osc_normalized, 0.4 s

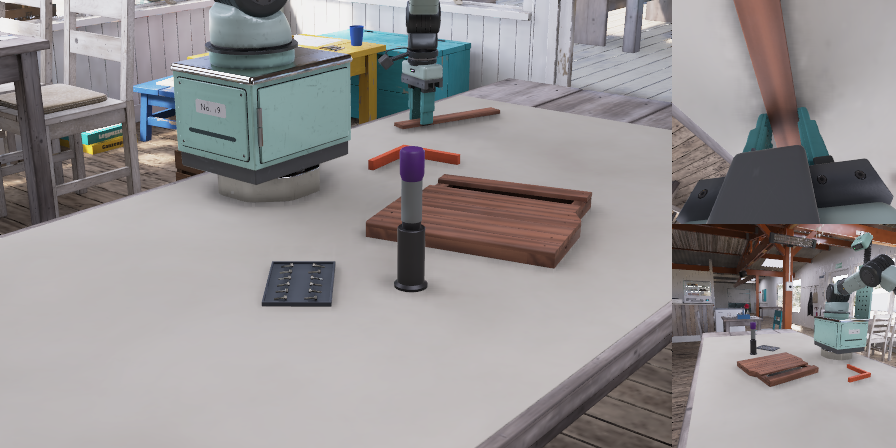R -43 529 22, 0 0 -100, 94 -34 0, 34. Camera 1287 -1265 583, -62 70 -34, 75 66 -1

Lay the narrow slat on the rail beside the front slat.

[-0.009, -0.004, 0.104, 0.000, 0.000, 0.000, 1.00]
